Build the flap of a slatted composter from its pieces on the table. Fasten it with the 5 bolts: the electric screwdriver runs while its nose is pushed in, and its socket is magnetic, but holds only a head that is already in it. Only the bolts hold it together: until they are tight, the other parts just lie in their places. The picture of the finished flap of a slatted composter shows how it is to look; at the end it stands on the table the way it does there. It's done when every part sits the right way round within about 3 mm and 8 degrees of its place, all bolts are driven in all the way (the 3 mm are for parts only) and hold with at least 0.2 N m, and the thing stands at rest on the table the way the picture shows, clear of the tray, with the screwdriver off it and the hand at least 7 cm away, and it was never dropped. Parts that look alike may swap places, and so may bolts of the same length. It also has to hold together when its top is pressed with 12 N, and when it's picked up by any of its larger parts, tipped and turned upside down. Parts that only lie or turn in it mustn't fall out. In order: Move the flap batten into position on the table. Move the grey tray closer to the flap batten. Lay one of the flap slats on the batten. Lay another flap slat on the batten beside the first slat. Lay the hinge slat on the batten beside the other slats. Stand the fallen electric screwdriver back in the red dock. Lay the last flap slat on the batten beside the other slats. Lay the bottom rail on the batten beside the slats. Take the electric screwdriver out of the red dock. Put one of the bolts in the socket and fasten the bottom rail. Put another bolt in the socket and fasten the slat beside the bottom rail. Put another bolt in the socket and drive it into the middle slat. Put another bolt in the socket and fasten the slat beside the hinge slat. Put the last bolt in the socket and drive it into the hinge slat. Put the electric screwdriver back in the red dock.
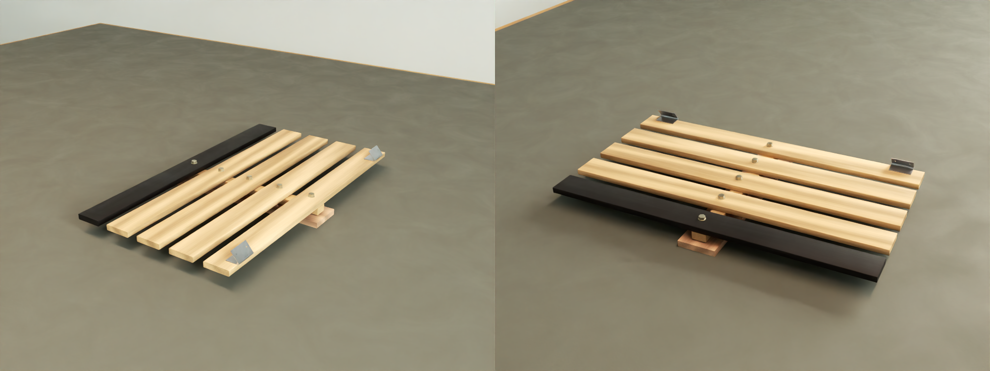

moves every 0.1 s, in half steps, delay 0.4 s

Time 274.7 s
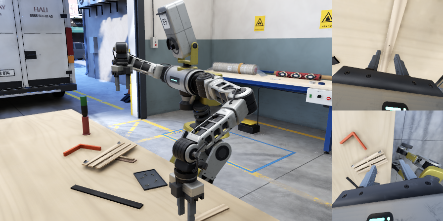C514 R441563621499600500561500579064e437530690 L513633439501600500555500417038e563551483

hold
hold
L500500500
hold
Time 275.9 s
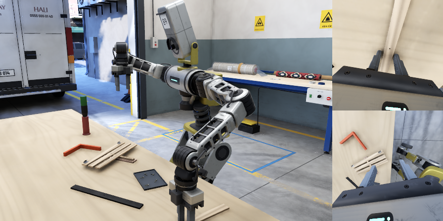C514 R441563621500600500561500579064e437530690 L513638439500600500555500417034e561553483

L500500500500500500497
hold
L500500500500500500497
hold
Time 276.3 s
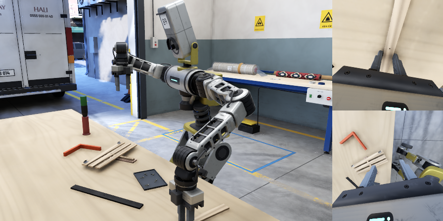C514 R441563621500600500561500579064e437530690 L513638439500600500555500417029e561553483

hold
L500500500500500500496
L500500500500500500508
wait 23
L500496500500500500490
L500486500
L500468500
L500442500
L498424506500504500500
L486424527500516500500
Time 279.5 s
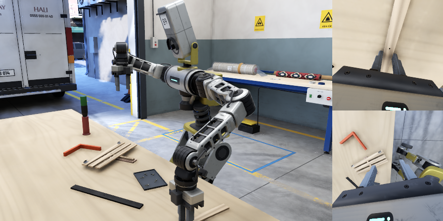C514 R441563621500600500561500579064e437530690 L513637439500600500555499417026e561552483

L475442552500530500500
L464470576501544498500
L457490591503554500500
L454500597503558500500
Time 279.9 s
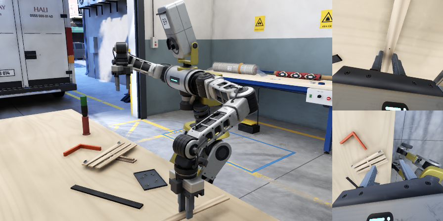C514 R441563621500600500561500579064e437530690 L513626439500600499554500416026e565550484

L454500597500558500500
L449502598500558500500
L449504598502558501500
L449506598503558500500
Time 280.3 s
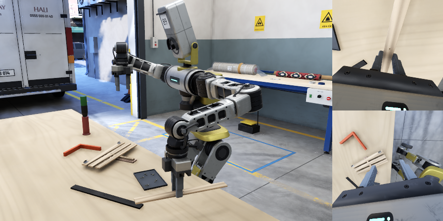C514 R441563621500600500561500579064e437530690 L506619454500600499527499404026e569549485

L449504598500556500500
L449500598500556500500e446504487
L452500597500558500500
L452498597502558501500
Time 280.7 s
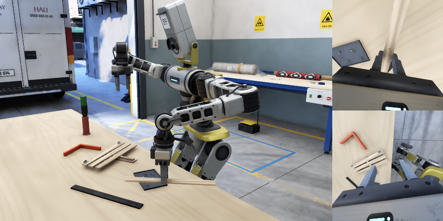C514 R441563621500600500561500579064e437530690 L495619475500600499484499401026e566550484

L450500599503556500500e423510494
L449500598500556500500
L449502595500558500500
L450502593500558500500
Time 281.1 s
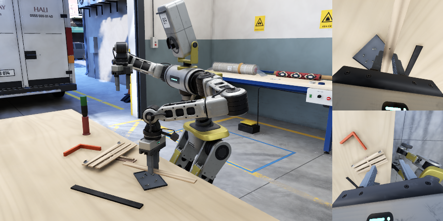C514 R441563621499600500561501579064e437529690 L485619495500600499445499417026e555551482

L450502593500558500500e402508519
L451502595502556501500
L453502596502556501500
L455504600500558500500
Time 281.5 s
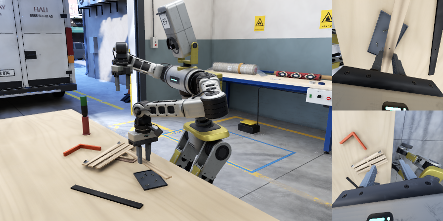C514 R441563621500600500561500579064e437530690 L474619516500600500415500447026e537554482

L453502601500558500500e401504551
L453504599500556500500
L454506589502552501500
L461516574502544501500
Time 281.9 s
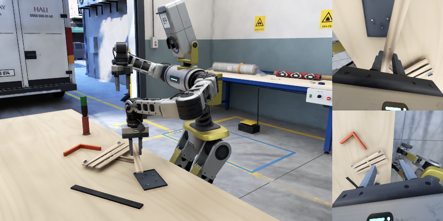C514 R441563621499600500561500579064e437529690 L464620537500600500401500486026e516556487

L470524556502532501500
L485534531500518500500
L496534512
L500520503
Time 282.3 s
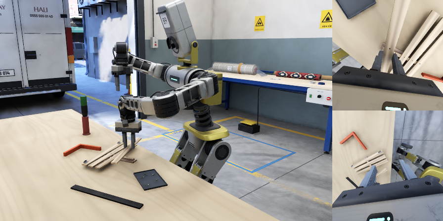C514 R441563621499600500561500579064e437529690 L454621557500600500404500528026e496557499

L500506500502500501500
hold
hold
hold
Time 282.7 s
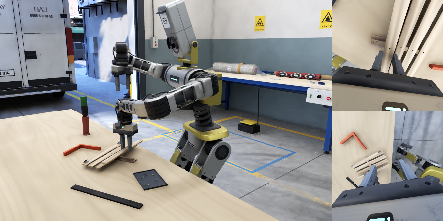C514 R441563621499600500561500579064e437529690 L450627565500600500410500543026e490561506

hold
hold
hold
hold
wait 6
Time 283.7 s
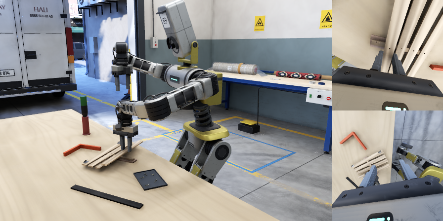C514 R441563621499600500561500579064e437529690 L450628565500600501410500543026e491562506

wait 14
L500504500
L500512500
L500518500
L502518501
L502514501
L500508500
L500506500
L500504500
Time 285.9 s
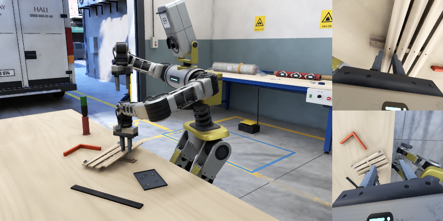C514 R441563621500600500561500579064e437529690 L450630565500600501410500543026e491563506

L500504500
L500504500
L502504501
L502504501
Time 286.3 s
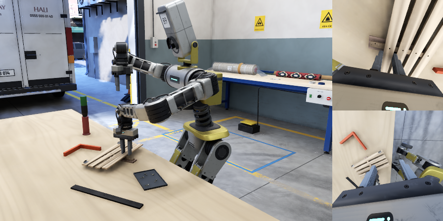C514 R441563621499600500561500579064e437529690 L451632565500600501410500543026e491564506

L500504500
L500504500
hold
L502502501
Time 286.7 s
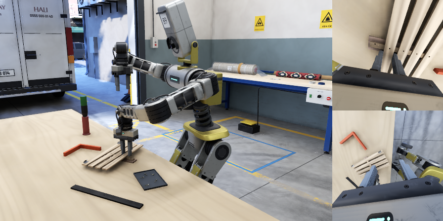C514 R441563621499600500561500579064e437529690 L451633565500600501409500543026e491564507

hold
hold
hold
hold
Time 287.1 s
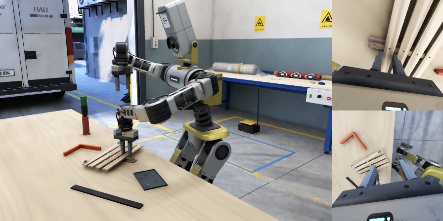C514 R441563621499600500561500579064e437529690 L451634565500600500410500543026e491565507

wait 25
L502500501501500498515
L503500500501500498504
L501498498
L503498497
L501494498
L498490499
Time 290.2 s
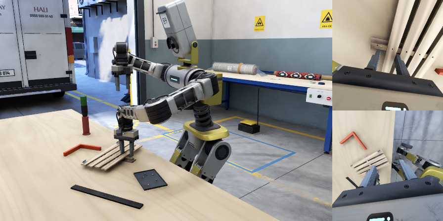C514 R441563621499600500561500579064e437529690 L451634565500600501410500543041e491565507

L498482499
L498474499
L500466500
L502458501
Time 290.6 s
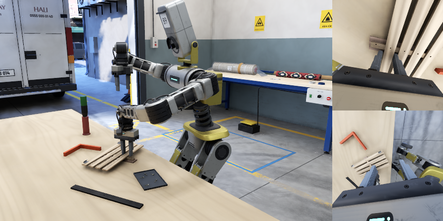C514 R441563621500600500561500579064e437529690 L451633565500600501410500543030e491565506

L502456501
L500462500
L500474500
hold
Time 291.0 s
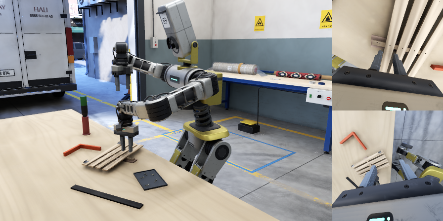C514 R441563621500600500561500579064e437529690 L451627565500600501410500543030e491562505

hold
hold
hold
hold
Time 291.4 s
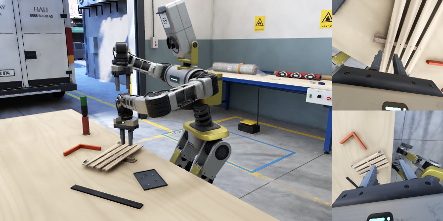C514 R441563621500600500561500579064e437529690 L451620565500600501410500543030e491559505

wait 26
L500500497500500500505
L500498484499492502500
L501498467497484500500
L504498444497474497500
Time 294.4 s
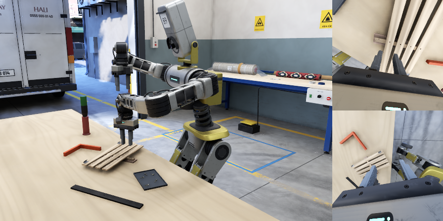C514 R441563621499600500561500579064e437529690 L451620565500600501410500543030e491558505

L507496425497464497506
L506496410494456498500e547486458
L507496400494450498505
L508496395494448498500
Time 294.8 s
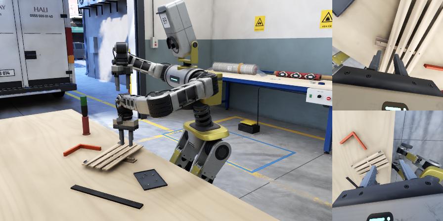C514 R441563621500600500561500579064e437529690 L452620560500600500407500536035e493558503

L509496397494448498506
L508496395493450496500
L506496394493450496505
L506494394491448498500e538486482
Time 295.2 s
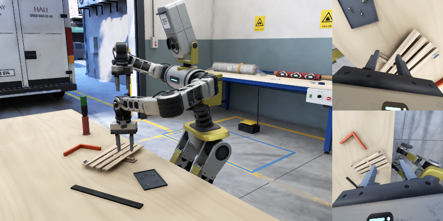C514 R441563621500600500561500579064e437530690 L453619541502600497400503502046e502556494

L508494395493448499505
L508496395494448498500
L508498395494448498505
L508496395493450496500
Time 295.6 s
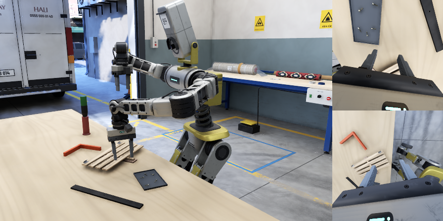C514 R441563621500600500561501579064e437530690 L454618518506600494406504465057e513555488

L509494397493450496504
L508496408494456498500
L506500423494462498500e500492500
L504500444496472499500
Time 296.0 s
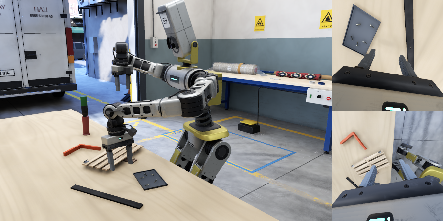C514 R441563621499600500561500579064e437529690 L456617496511599492426503432067e520553485

L502498463497482500500
L502498481497492500500
L502500494497498500504
L500500500
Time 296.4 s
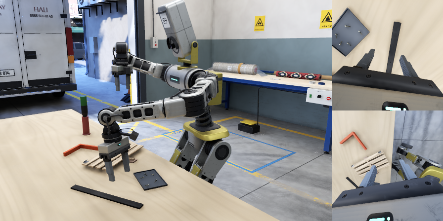C514 R441563621500600500561500579064e437529690 L458617478515599493451501413071e521553485

L500500500500500500497
hold
hold
hold
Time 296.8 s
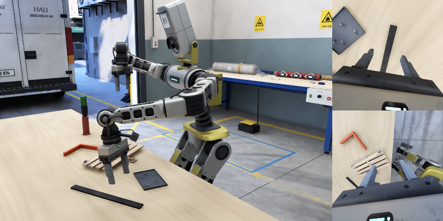C514 R441563621499600500561500579064e437529690 L458617474515599492456500410075e521552485

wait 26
L499500502500500500494
L491506505502500501500
L477516509503500505483
L459528516505500509500
L444538521506500512488
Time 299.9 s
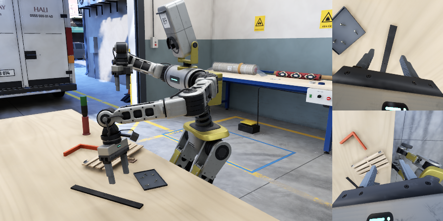C514 R441563621500600500561500579064e437529690 L458617474515599492456500410072e521552485

L437546526506500515500
L436546528507500516497
L448544522507500513500
L467544515504500508500
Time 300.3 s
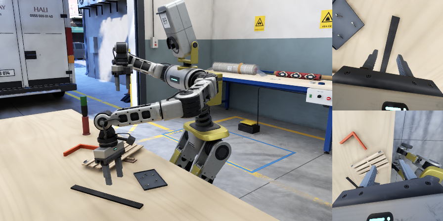C514 R441563621499600500561500579064e437529690 L452621477511599495456500410042e518554486

L485542506
L494536501
L497526500
L498516499
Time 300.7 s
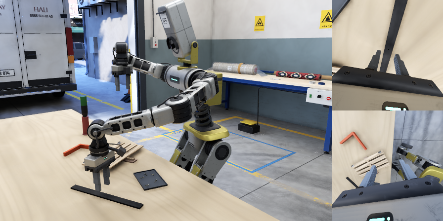C514 R441563621499600500561500579064e437529690 L440630482501600500456501410038e510560491

L500510500
L500504500
hold
hold
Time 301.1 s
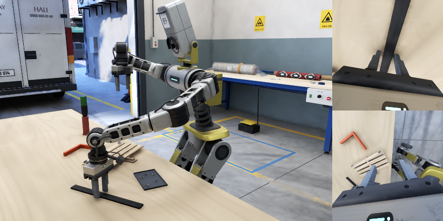C514 R441563621499600500561500579064e437529690 L438637482501600500456500410038e507563493

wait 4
L500502500500500500497
hold
L500502500500500500497
hold
L500502500500500500497
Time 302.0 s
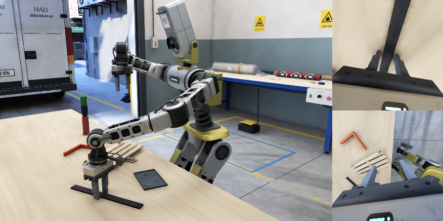C514 R441563621499600500561500579064e437529690 L438638482500600500456500410038e507564493

hold
L500502500500500500497
hold
L502502501500500500497
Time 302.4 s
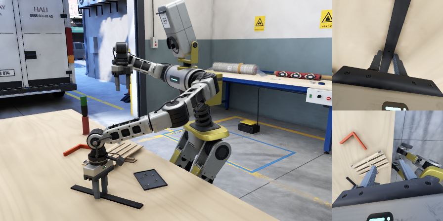C514 R441563621499600500561500579064e437529690 L438638482500600500456500410032e507564493

hold
hold
L500502500500500500496
L500502500500500500508
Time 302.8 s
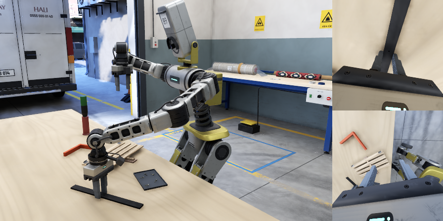C514 R441563621499600500561500579064e437529690 L438638482500600500456500410027e507564493

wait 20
L500496500500500500490
L500484500
L500460500
L501434498e511464486
L505422509500494500500
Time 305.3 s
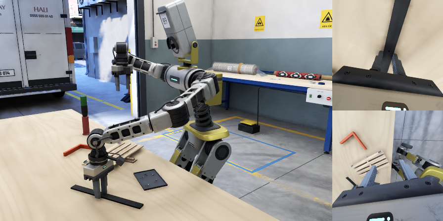C514 R441563621499600500561500579064e437529690 L438638482500600500456500410026e507564493

L507424529500482500500
L511446556500466500500
L516474575501452498500
L520496589501444498500
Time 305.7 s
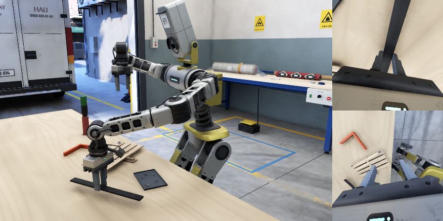C514 R441563621500600500561500579064e437530690 L439628482500600500456499410026e509560491

L521504595501440498500
L521504597500438500500e500500500
L521504595502438501500
L522504593502438501500
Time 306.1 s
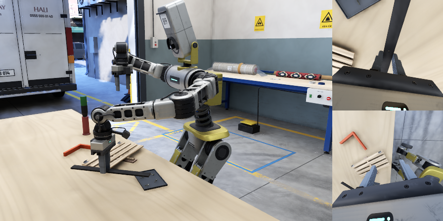C514 R441563621500600500561500579064e437530690 L442619495500600499483499402026e513555488

L522506593501438498500
L521506595501438498500
L521504592501438498500
L522502590502438501500
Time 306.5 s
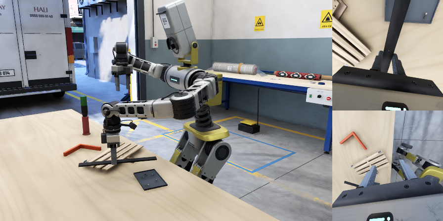C514 R441563621500600500561500579064e437530690 L446619515499600499527500404026e513556488

L522502590502440501500
L518508582500446500500e465510523
L514520568501454498500
L509530546501468498500
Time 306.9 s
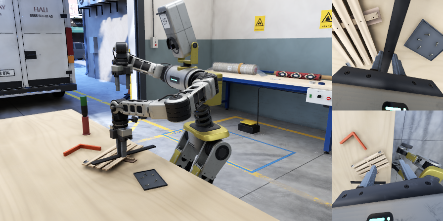C514 R441563621500600500561500579064e437530690 L451620535500600500566500425026e509558491

L507538523500484500500
L502532507
L502516501
hold
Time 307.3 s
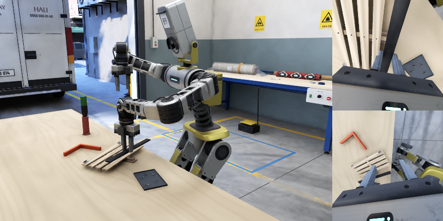C514 R441563621499600500561500579064e437529690 L455623551500600500589500454026e502561496

hold
hold
hold
L500500500
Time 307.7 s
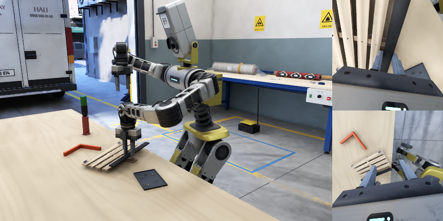C514 R441563621500600500561500579064e437530690 L455628553500600500591500458026e501565497

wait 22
L500504500
L500514503500498500500
L502522504
L502518504
L500510500
L500506500
L500504500
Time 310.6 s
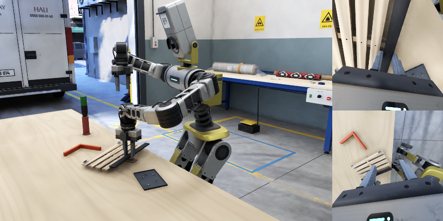C514 R441563621499600500561500579064e437530690 L456630553500600500591500458026e501566498

L500504500
hold
L500504500
L500504500
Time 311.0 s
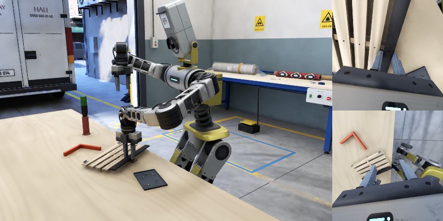C514 R441563621499600500561500579064e437530690 L456633553500600500591500458026e501567498

L500504500
L500502500
L500502500
hold
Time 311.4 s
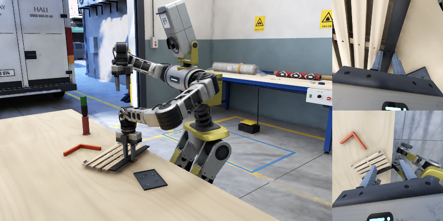C514 R441563621499600500561500579064e437530690 L456633553500600500591500458026e501568498

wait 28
L503502500500500500515
L503500500500500500504
hold
L500496500
L498494499
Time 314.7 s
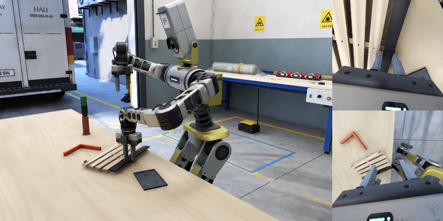C514 R441563621499600500561500579064e437530690 L456634553500600500591500458026e501568498

L498492499
L500488500
L500478500
L501470498
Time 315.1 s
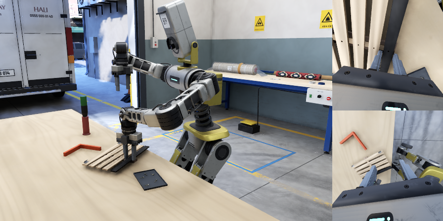C514 R441563621500600500561500579064e437530690 L456633553500600500591500458030e501568498

L501460498
L503452500
L502458501e498474496
L500470500
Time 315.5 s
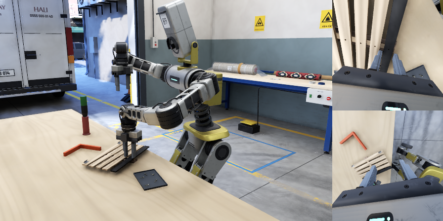C514 R441563621500600500561500579064e437530690 L456630553500600500591500458030e501567498

hold
L500496500
hold
hold
